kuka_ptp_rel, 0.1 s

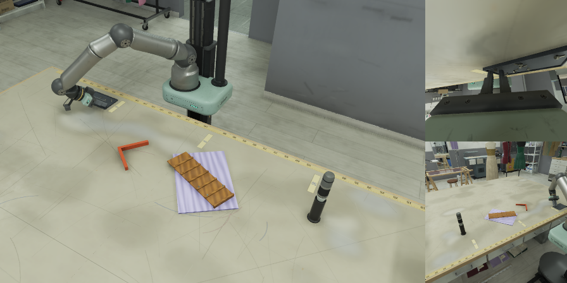R joints 19 55 -24 83 10 95 -17, 391 -253 21, -67 37 -64, -49 -87 0, 12. Torso joints 406. Base. Camera 1449 851 1030, -69 -33 -65, -47 88 5

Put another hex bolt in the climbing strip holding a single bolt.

PTP_REL {A1 0.01, A2 0.08, A3 0.03, A4 0.01, A5 0.02, A6 -0.09, A7 0.01}
